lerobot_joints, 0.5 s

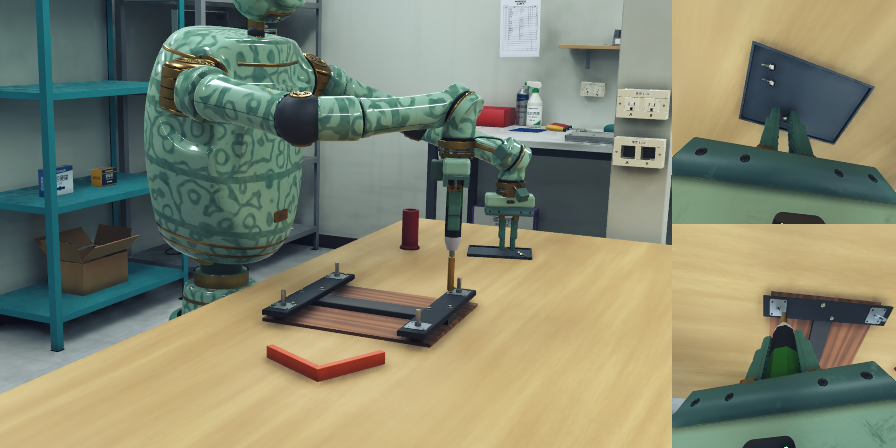R joints 92 22 -79 69 119 -117 65, 603 -147 164, 0 -1 -100, 34 -94 0, 30. L joints 71 47 -72 72 101 -96 164, 564 363 17, 0 -1 -100, -93 -37 0, 13. Torso joints 274. Base. Camera 1163 -1779 502, -43 88 -20, 90 44 2
{"right_j1.pos": 92.0, "right_j2.pos": 21.8, "right_j3.pos": -78.8, "right_j4.pos": 68.6, "right_j5.pos": 118.9, "right_j6.pos": -116.6, "right_j7.pos": 64.5, "right_grip.pos": 27, "left_j1.pos": 70.7, "left_j2.pos": 47.0, "left_j3.pos": -72.1, "left_j4.pos": 72.2, "left_j5.pos": 101.4, "left_j6.pos": -95.6, "left_j7.pos": 163.8, "left_grip.pos": 12, "t1.pos": 273.6, "forward.pos": 0.0, "left.pos": 0.0, "turn_left.pos": 0.0}

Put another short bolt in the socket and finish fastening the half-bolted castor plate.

{"right_j1.pos": 92.1, "right_j2.pos": 21.8, "right_j3.pos": -78.9, "right_j4.pos": 68.6, "right_j5.pos": 119.0, "right_j6.pos": -116.7, "right_j7.pos": 64.6, "right_grip.pos": 0, "left_j1.pos": 70.7, "left_j2.pos": 47.1, "left_j3.pos": -72.1, "left_j4.pos": 72.3, "left_j5.pos": 101.5, "left_j6.pos": -95.7, "left_j7.pos": 163.8, "left_grip.pos": 5, "t1.pos": 273.7, "forward.pos": 0.0, "left.pos": 0.0, "turn_left.pos": 0.0}
